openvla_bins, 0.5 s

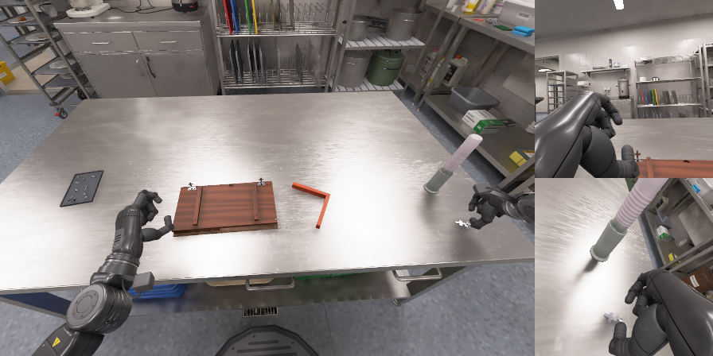R 594 114 641, -2 67 74, 48 -64 60, 17, tips 17 24 106, 17 69 108, 6 44 74, -10 41 66, -22 39 59. L -247 73 534, 36 -28 89, 40 91 12, 19, tips 17 -23 106, 17 -71 108, 7 -43 75, -10 -40 66, -22 -39 60. Base. Camera 600, 0 -67 -74

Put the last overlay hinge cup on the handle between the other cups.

135 142 142 130 129 126 46 128 128 128 128 128 128 128 128 128 128 128 128 128 128 128 128 128 128 128 128 128 50 128 128 128 128 128 128 128 128 128 128 128 128 128 128 128 128 128 128
